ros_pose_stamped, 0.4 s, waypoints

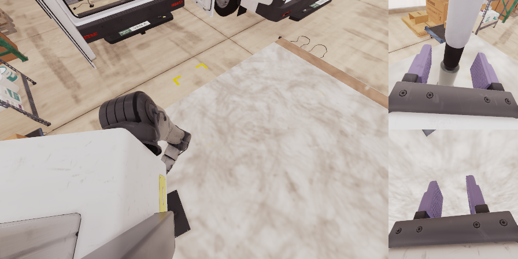R 470 -301 1191, -1 0 -100, -71 71 1, 40. L -237 88 892, -97 24 -7, 24 97 0, 64. Base. Camera 167 60 1578, 5 42 -91, 99 -12 0
right_pose: {position: {x: 0.4698, y: -0.3012, z: 1.1912}, orientation: {x: 0.383, y: -0.924, z: -0.003, w: 0.004}}
right_gripper: {position: 0.0400}
left_pose: {position: {x: -0.2373, y: 0.0877, z: 0.8921}, orientation: {x: -0.089, y: -0.726, z: -0.080, w: 0.677}}
left_gripper: {position: 0.0641}
base: {forward: 0.0000, left: 0.0000, turn_left: 0.000}

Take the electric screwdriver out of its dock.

right_pose: {position: {x: 0.4702, y: -0.3017, z: 1.1918}, orientation: {x: 0.384, y: -0.923, z: -0.004, w: 0.002}}
left_pose: {position: {x: -0.2725, y: 0.0959, z: 0.8885}, orientation: {x: -0.089, y: -0.730, z: -0.081, w: 0.672}}
base: {forward: 0.0001, left: 0.0001, turn_left: 0.001}
